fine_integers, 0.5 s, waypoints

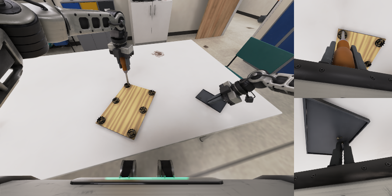R 442 -362 19, 9 49 -87, -98 17 0, 6. L 589 124 145, 0 0 -100, -39 -92 0, 37. Base. Head 0 52. Camera 115 0 470, 62 0 -79, 0 -100 0
44160,-36220,1889,-17368,20718,4625,593,58942,12373,14472,-30761,6285,68,3658,0,0,0,-16,9080

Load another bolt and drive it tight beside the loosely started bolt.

44159,-36221,1889,-17366,20712,4620,696,58818,12333,14526,-30760,6291,59,2677,0,0,0,-3,9060
